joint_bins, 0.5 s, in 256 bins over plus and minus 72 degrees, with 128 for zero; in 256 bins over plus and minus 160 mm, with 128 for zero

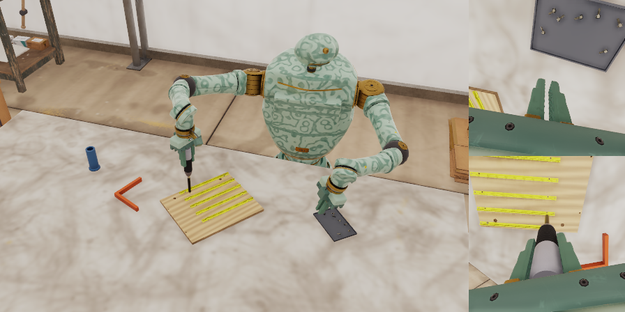R joints 124 54 -93 77 -128 128 -84, 593 -390 201, 0 0 -100, 89 -46 0, 30. L joints 92 24 -64 74 124 -116 31, 620 104 87, -5 -28 -96, 82 54 -21, 8. Torso joints 173. Base. Camera 1832 58 1240, -77 -17 -61, -22 98 0

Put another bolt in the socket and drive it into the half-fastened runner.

126 129 129 129 128 126 129 48 125 126 130 121 113 109 61 21 128 128 128 128
